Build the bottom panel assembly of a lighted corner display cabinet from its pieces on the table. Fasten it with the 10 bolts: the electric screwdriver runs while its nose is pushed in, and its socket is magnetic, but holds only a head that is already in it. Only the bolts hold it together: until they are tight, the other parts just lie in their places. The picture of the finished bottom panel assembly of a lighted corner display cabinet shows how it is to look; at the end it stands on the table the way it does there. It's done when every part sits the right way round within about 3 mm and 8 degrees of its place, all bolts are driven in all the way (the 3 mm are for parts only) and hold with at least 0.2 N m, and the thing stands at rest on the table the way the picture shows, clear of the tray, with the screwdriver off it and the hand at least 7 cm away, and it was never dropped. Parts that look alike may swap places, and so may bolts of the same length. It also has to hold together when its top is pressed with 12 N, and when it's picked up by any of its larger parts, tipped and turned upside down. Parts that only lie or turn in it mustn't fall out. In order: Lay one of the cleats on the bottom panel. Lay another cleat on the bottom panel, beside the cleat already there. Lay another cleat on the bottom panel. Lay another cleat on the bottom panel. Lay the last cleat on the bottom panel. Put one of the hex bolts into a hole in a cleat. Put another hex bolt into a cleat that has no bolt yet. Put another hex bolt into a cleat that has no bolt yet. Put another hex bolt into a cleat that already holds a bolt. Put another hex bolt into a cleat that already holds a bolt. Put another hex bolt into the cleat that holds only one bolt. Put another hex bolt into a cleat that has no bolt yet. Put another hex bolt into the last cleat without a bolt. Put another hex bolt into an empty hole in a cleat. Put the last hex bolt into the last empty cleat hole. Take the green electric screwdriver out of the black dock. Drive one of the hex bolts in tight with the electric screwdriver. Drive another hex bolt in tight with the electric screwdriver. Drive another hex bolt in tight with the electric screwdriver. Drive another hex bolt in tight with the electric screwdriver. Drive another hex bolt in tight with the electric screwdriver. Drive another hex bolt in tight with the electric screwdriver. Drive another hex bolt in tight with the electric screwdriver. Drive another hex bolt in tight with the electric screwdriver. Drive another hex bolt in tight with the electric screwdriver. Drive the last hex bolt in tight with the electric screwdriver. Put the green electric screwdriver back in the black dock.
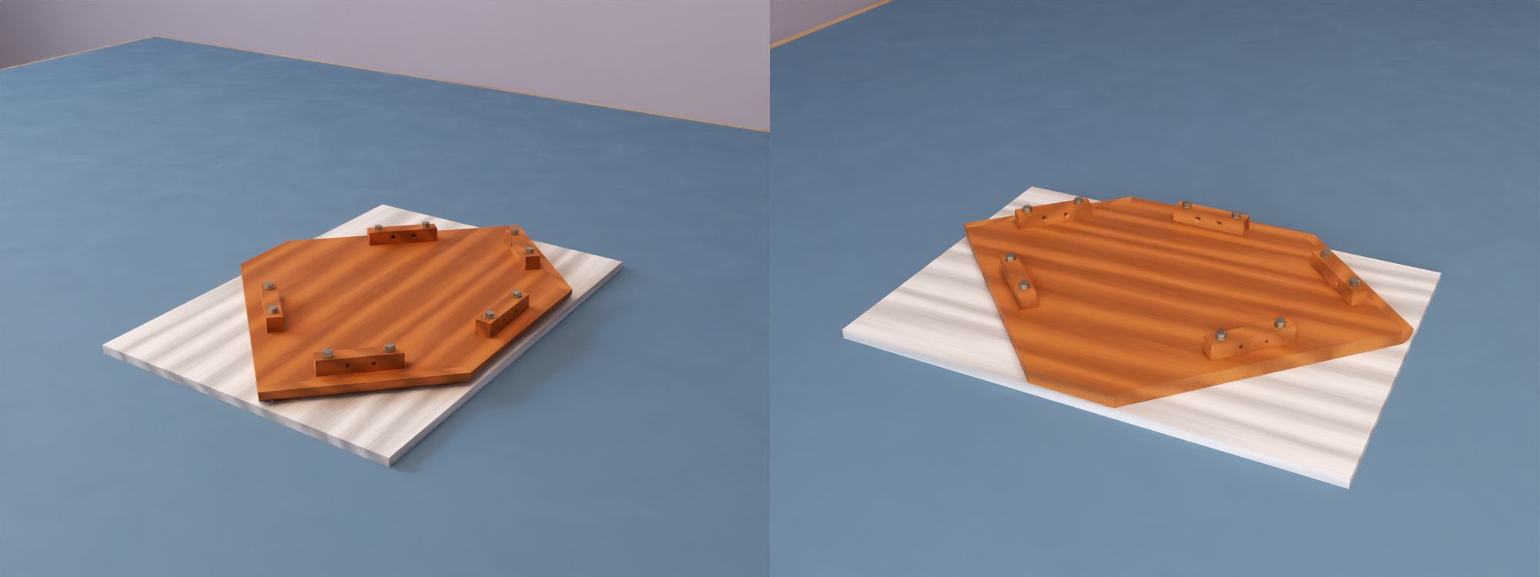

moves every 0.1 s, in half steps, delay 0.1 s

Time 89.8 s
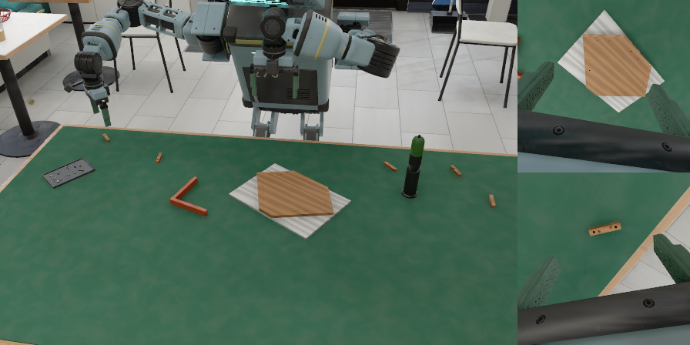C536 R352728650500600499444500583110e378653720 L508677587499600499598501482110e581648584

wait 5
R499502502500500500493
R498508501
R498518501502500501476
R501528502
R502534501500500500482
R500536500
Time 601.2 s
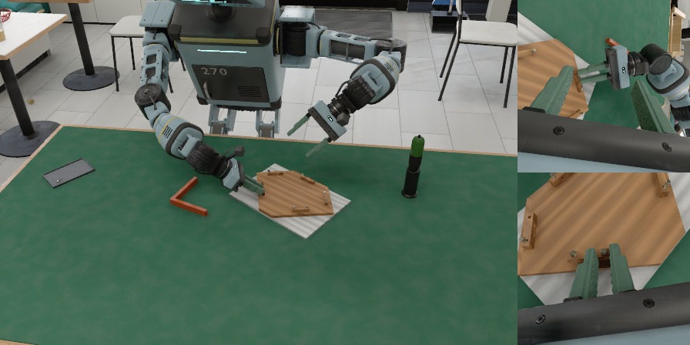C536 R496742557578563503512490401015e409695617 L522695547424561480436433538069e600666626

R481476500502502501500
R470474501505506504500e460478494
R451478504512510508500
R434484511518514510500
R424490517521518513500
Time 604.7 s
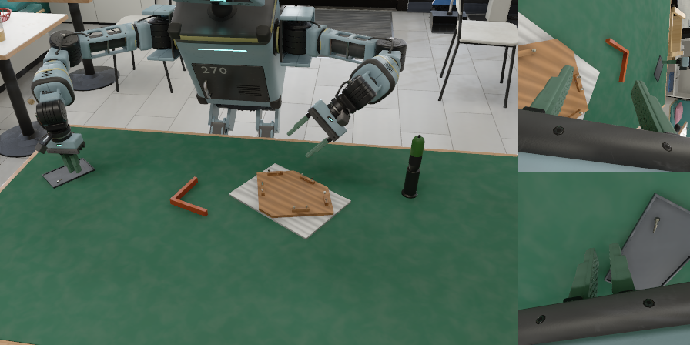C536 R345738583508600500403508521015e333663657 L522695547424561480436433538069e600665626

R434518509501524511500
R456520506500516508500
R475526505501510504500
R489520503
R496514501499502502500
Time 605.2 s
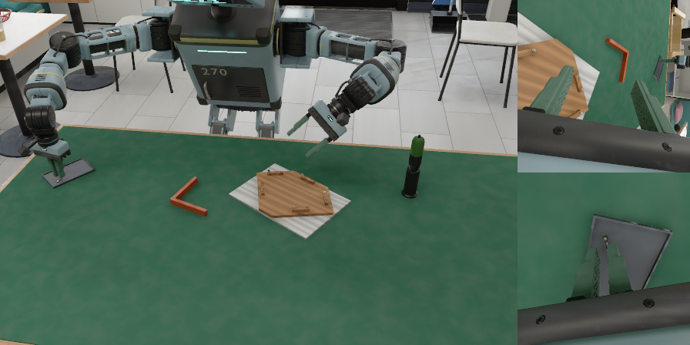C536 R330744586500600500409500541011e332665659 L522695547424561480436433538069e600666626

hold
hold
hold
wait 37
R499504502
R499510502501500498500
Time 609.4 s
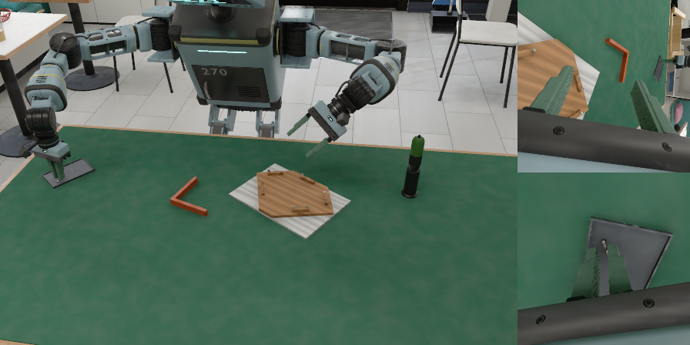C536 R329745586499600499409500541011e332666659 L522695547424561480436433538069e600666626

R498514501
R498514499
R500512500
R500510500
hold
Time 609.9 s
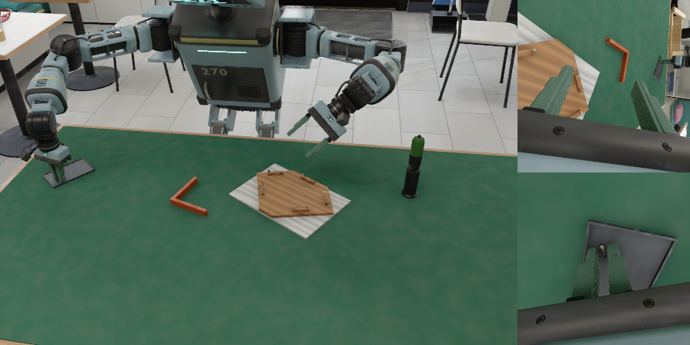C536 R329749586500600500409500541011e333667659 L522695547424561480436433538069e600666626

hold
R500504500500500500497
R500504500500500500497
R500504500500500500497
hold
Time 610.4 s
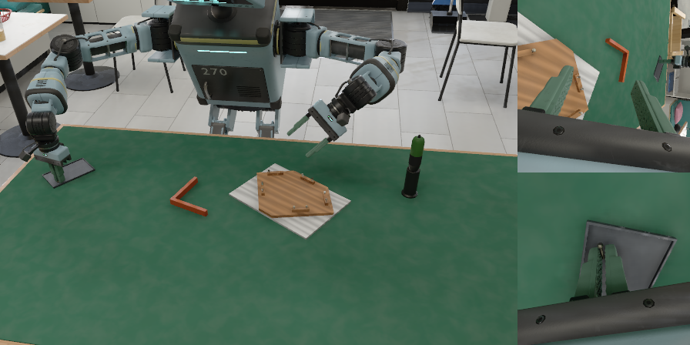C536 R329749586500600500409500541003e333667659 L522695547424561480436433538069e600666626

hold
hold
R502504501501500498497
hold
R500504500500500500500
R500504500500500500504
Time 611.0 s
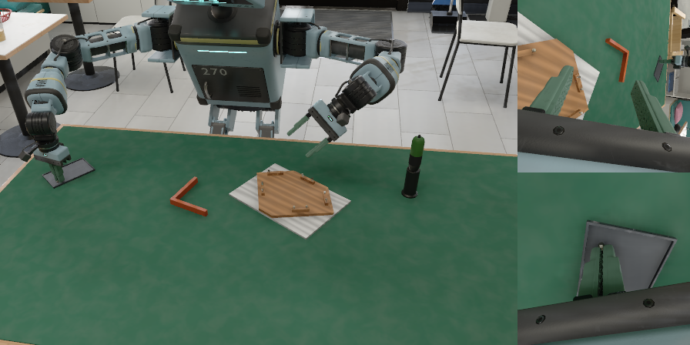C536 R329749586500600500409500541002e333668658 L522695547424561480436433538069e600666626

hold
hold
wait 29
R500498500
R500492500
R500484500500496500500
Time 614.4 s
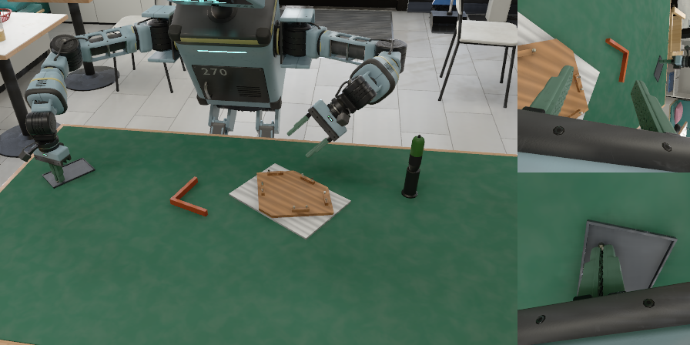C536 R329748586500600500409500541002e333668659 L522695547424561480436433538069e600666626

R499480502500490500500
R497486503500480500500e499488504
R497494503500472500500
R497496503500466500500
R494500505500462500500
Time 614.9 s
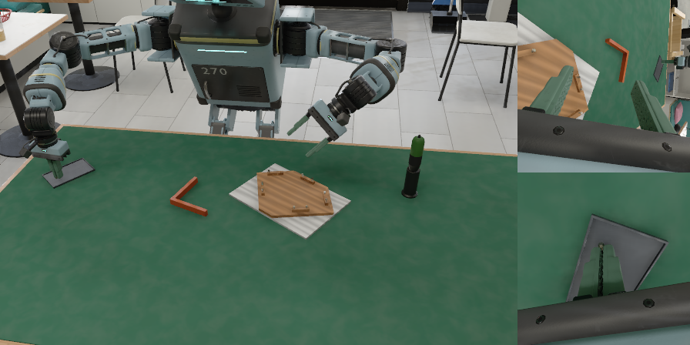C536 R329745587500600500403500524002e332665660 L522695547424561480436433538069e600666626

R494498505500462500500
R494498505500464500500
R496500505500464500500
R496502505500462500500
R496500505500462500500
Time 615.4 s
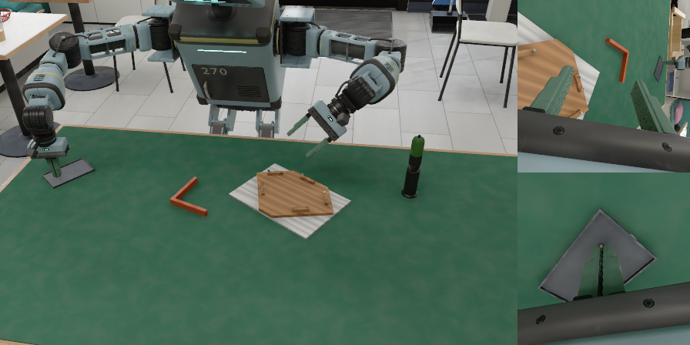C536 R327744588500600500400500492002e331666661 L522695547424561480436433538069e600666626

R494500505500464500500e499496502
R494500505500464500500
R497500503500462500500
R496500505500462500500
R494498505500462500500
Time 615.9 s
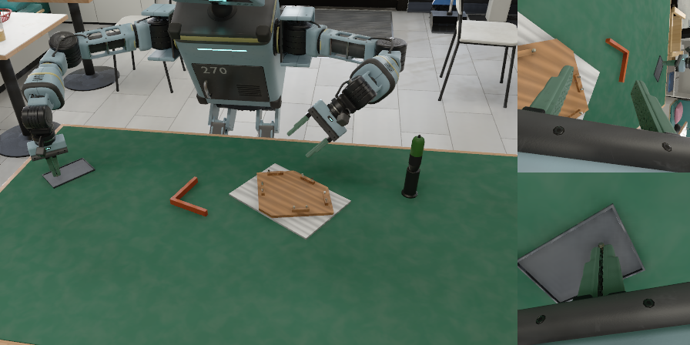C536 R326745589501600500411501454002e331666662 L522695547424561480436433538069e600665626

R494500505500464500500
R496500505500464500500
R498500506500462500500
R497498503500462500500
R497498503500464500500e499494502
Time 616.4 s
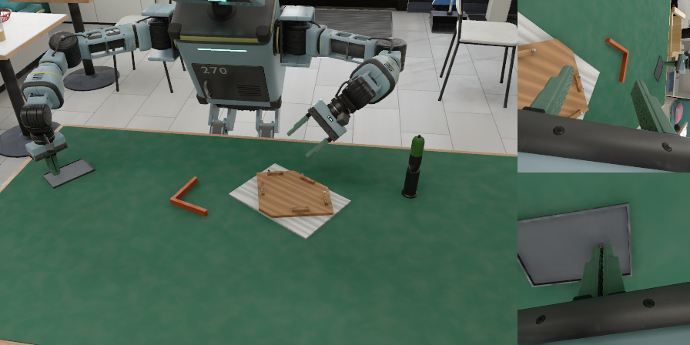C536 R325744591501600500433500426002e330667664 L522695547424561480436433538069e600665626

R496498505500464500500
R497502503500468500500
R498508501500474500500
R498514499500484500500
R498518499
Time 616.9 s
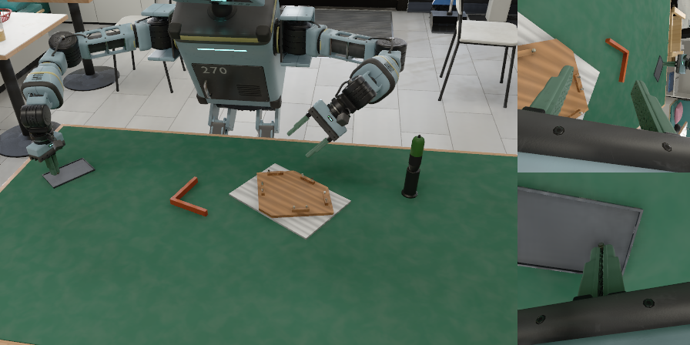C536 R324745591501600500458500409002e330667665 L522695547424561480436433538069e600665626

R500516500
R502512501
R500508500
hold
hold
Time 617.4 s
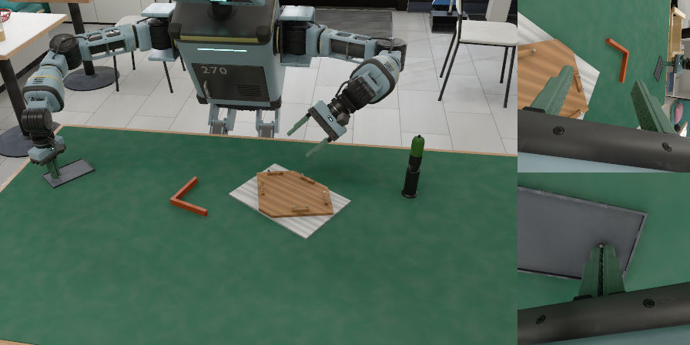C536 R324749591501600500459500409002e330668664 L522695547424561480436433538069e600665626

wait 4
R500500500500498500514
R500500500500498500509
hold
hold
R502498501
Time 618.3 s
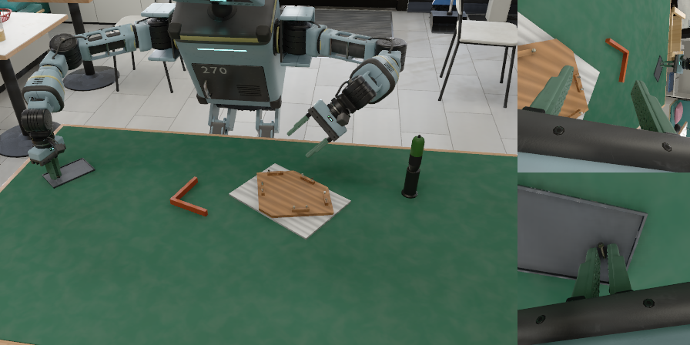C536 R324749591501600500459500409011e330668664 L522695547424561480436433538069e600665626

R502492501
R500484500
R500470500
R501460502
R500460500
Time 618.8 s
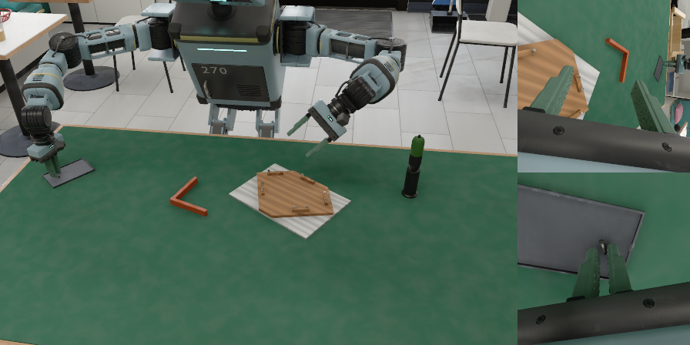C536 R324745591501600500459500409011e330667665 L522695547424561480436433538069e600665626

R500470500
hold
R500498500
hold
R500500500
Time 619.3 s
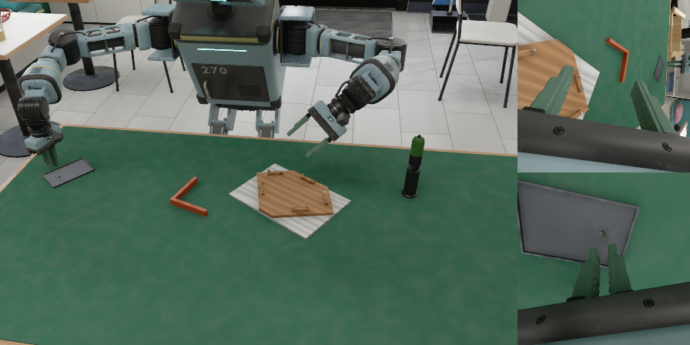C536 R324738591501600500459500409011e329665666 L522695547424561480436433538069e600665626

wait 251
R500500500501500504500
R498500499505500512500
R500500500509500519500
R501500498511500524505
R500500500512500529500e514486469
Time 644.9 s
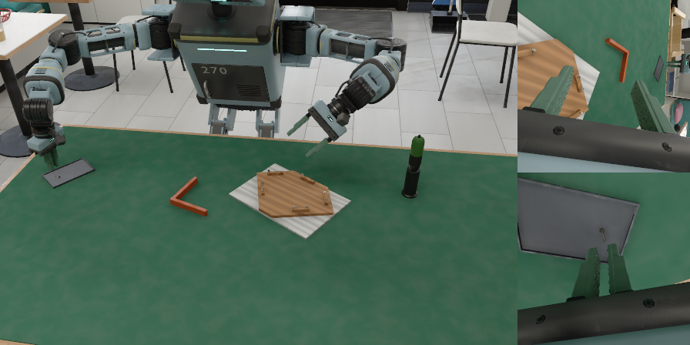C536 R324739591490599505459500409011e330665664 L522695547424561480436433538069e600665626

R500500500513500533497
R501500498515500534500
R502500499515500534500
R502500501515500534500
R502498501515500534500
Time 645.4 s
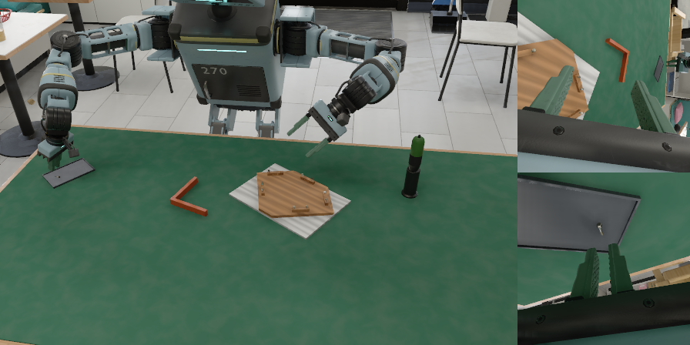C536 R324739591461590517459500409013e335662654 L522695547424562480436433538069e600666626

R502498499515500534500
R502502499515500532503
R502506499512498529500
R502512501509498524500
R502518499508500515500
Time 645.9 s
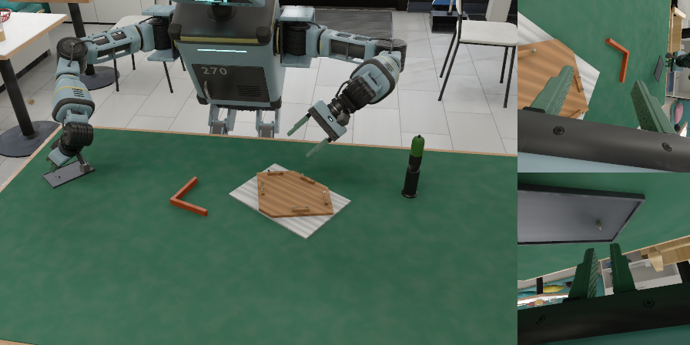C536 R325739591438574527460500408016e343664643 L522695547424562480436433538069e600666626

R501522498506500508500
R500518500e512506489
R500512500
hold
hold
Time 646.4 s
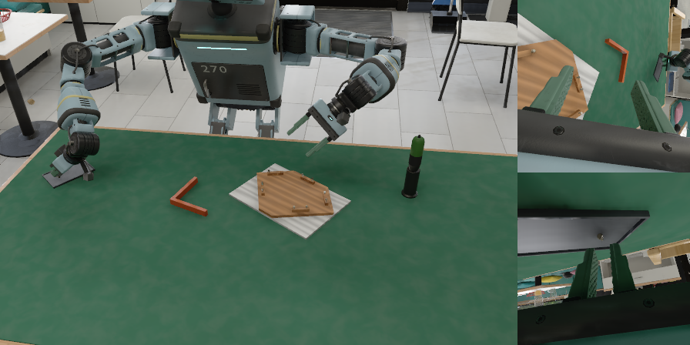C536 R325744591432567530460500408016e347667639 L522695547424561480436433538069e600664626

hold
hold
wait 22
R500504500499502502500
R501508498
R501512498
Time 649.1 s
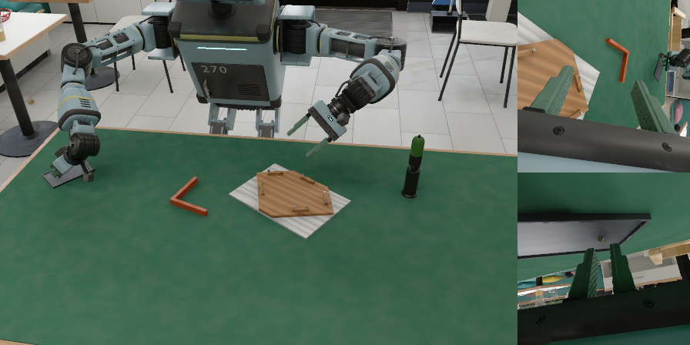C536 R325744591432567530460500408016e347667639 L522695547424561480436433538069e600664626

R500512500
R500510500
R500506500
R500504500
R500502500
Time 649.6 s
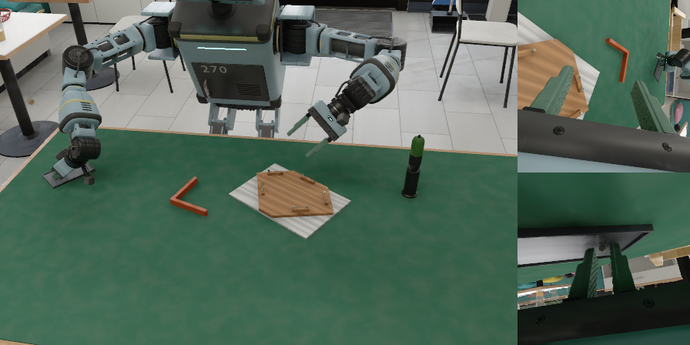C536 R325747591432567530460500409016e348669638 L522695547424561480436433538069e600664626

R500500500500500500484
hold
hold
hold
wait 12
R500496500
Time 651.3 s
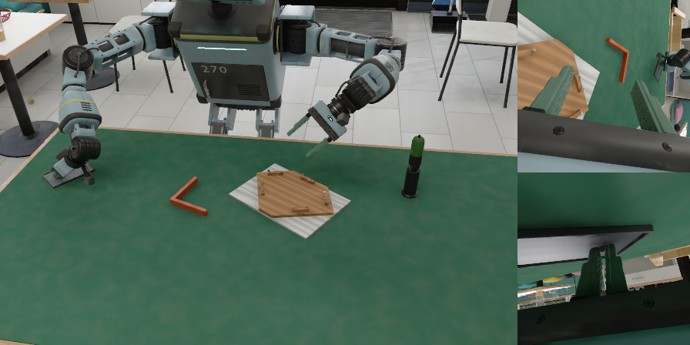C536 R325747591432567530460500409006e348669638 L522695547424561480436433538069e600664626

R502490499
R509480499499500498500
R521474498495500496500
R545474497492502493500
R568478498489504488500
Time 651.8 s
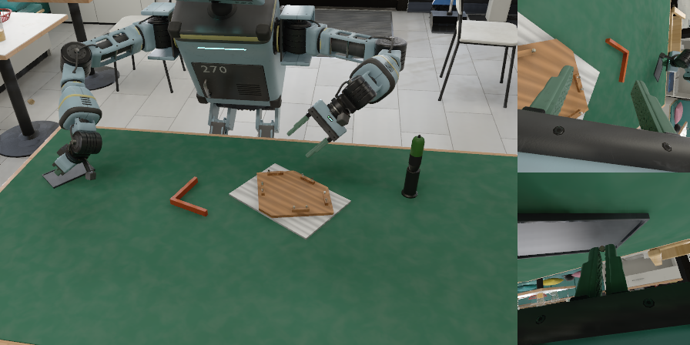C536 R327743590433569528460499408006e347667639 L522695547424561480436433538069e600664626

R589482498486504483500e500480500
R601486499484504483500
R607490497484504483500
R607492497485504481500e509492490
R606492497485504481500
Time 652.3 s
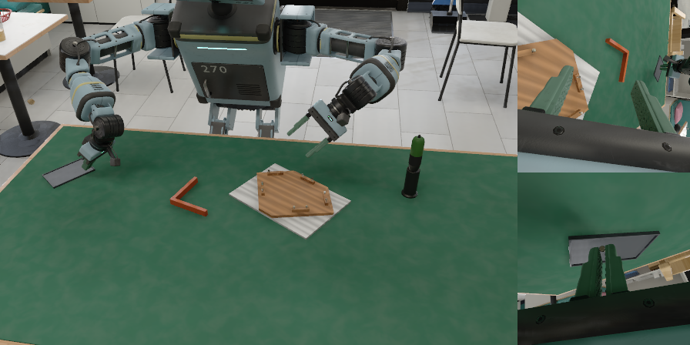C536 R355738590446582519456492411006e347663639 L522695547424561480436433538069e600664626

R606490495485506481500
R608492495483506480500e518496482
R607494497483504480500
R608494495485504481500
R609496493486506479500e528502475
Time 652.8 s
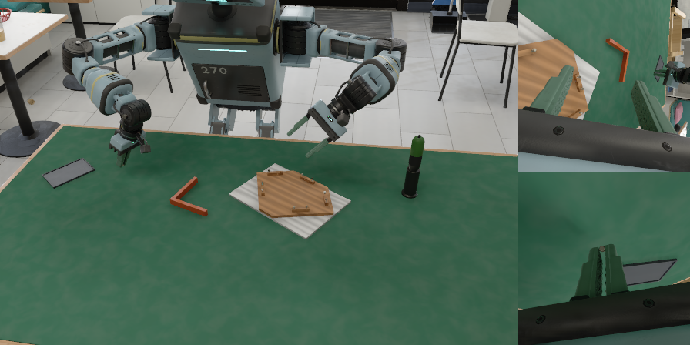C536 R381736589460591509451487414006e351661635 L522695547424562480436433538069e600665626

R608496495486506479500
R610494496485504481500
R610494496485504481500
R608494495486506479500e537504474
R608496495486506479500
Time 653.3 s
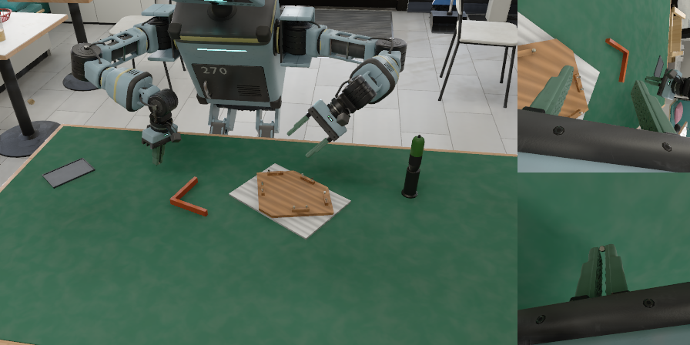C536 R415734587480598496443485419006e360663628 L522695547424561480436433538069e600665626

R606496497486504479500
R606496497486504479500
R606498497486506479500e547510477
R606498497486506479500
R606498497486504477500
